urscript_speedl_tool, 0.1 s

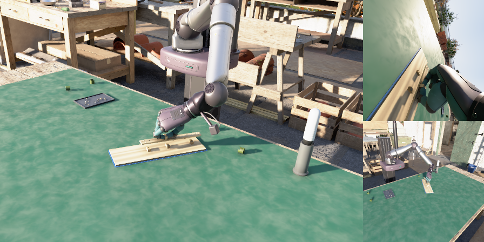R -29 560 999, -27 85 46, -90 -6 -43, 0, tips 17 35 106, 19 54 108, 6 44 69, -10 41 61, -22 41 55. Base. Camera 604, 2 44 90, 100 -5 0

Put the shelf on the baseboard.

speedl(in_tool([0.005, 0.005, 0.022, -0.03, 0.03, -0.29]), a=5)
rq_move(254)
set_thumb([0.000, 0.000, 0.000])
set_index([0.000, 0.000, 0.000])
set_middle([0.000, 0.000, 0.000])
set_ring([0.000, 0.000, 0.000])
set_little([0.000, 0.000, 0.000])
set_base([0.000, 0.000, 0.00])
